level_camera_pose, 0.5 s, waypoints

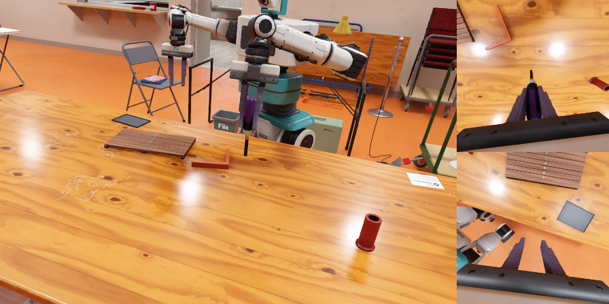R -203 392 1473, 0 100 0, -99 0 17, 42. L 79 335 870, -5 98 -22, 98 1 -21, 27. Base. Camera 570, 3 44 90, 100 -7 0
R449598618500600500401500517042 L520584468495598478598501479027 B500500500

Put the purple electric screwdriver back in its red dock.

R449598618500600500401500517044 L545584451504597476600498506000
